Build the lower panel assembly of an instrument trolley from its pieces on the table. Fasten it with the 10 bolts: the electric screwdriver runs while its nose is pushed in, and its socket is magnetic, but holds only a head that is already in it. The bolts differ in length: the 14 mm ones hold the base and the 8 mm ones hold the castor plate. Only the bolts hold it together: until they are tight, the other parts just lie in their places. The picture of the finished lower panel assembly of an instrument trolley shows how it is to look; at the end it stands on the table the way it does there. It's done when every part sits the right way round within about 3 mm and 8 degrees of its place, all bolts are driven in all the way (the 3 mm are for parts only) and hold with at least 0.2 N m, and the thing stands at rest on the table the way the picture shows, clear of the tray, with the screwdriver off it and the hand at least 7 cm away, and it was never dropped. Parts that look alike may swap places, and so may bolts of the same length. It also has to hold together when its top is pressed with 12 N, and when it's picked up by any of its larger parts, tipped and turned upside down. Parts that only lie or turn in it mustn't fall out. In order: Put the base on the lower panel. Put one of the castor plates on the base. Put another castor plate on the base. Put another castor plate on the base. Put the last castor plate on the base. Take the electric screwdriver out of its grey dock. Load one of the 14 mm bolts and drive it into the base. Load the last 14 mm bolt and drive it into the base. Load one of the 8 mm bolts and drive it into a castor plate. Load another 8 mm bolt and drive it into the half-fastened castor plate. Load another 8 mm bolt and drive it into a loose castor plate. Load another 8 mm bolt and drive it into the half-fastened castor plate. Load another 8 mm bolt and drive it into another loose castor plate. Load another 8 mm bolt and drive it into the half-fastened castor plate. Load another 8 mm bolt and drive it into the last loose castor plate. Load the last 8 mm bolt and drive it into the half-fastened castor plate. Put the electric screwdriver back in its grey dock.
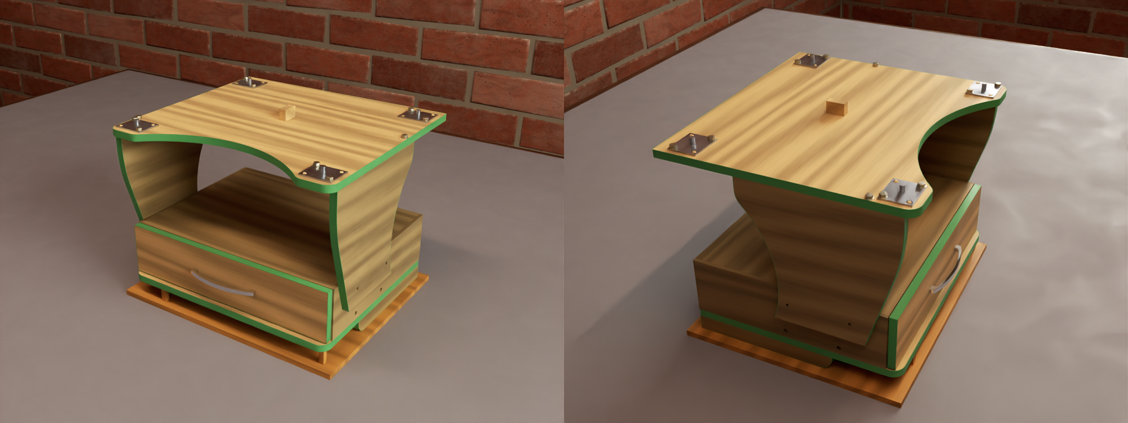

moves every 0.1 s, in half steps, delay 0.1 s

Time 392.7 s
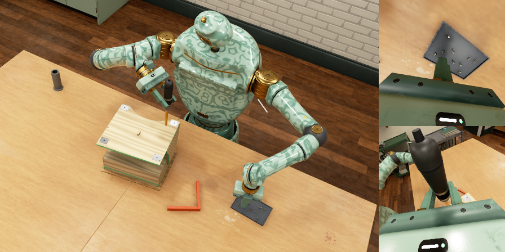C549 R498762509565546440432501427031e425779586 L577855463500600499597499477000e637787502

L498498496
L499498499500500500500
L500498500
hold
hold
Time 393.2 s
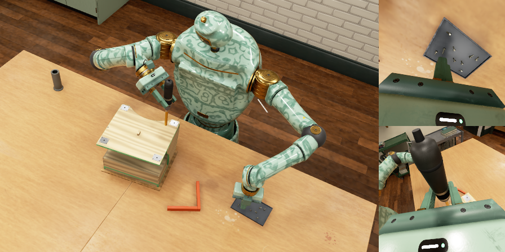C549 R498762509565546440432501427031e425779586 L577855462500600500597500477000e636787501

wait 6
L499502501501502499500
L499504501
L499508501500500500500
L501508501
L501508501
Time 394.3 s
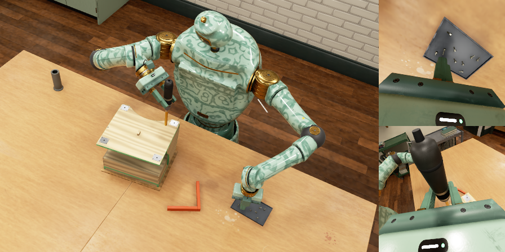C549 R498762509565546440432501427031e425779586 L577856462501600501597499477000e635788501

L501506501
L500504500
L500502500
L500502503
hold
